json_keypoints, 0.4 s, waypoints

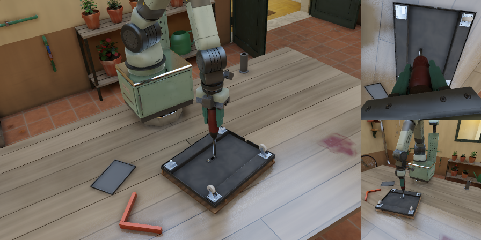R 401 26 185, 0 0 -100, 87 50 0, 35. Camera 1191 -469 869, -73 35 -58, 48 87 -9
{"arm": {"points": [400.6, 26.8, 305.5, 377.0, 12.3, 185.5, 424.9, 40.1, 185.5]}}

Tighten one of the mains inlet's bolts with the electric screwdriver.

{"arm": {"points": [400.4, 27.5, 300.9, 392.0, 21.8, 180.9, 409.6, 32.0, 180.9]}}
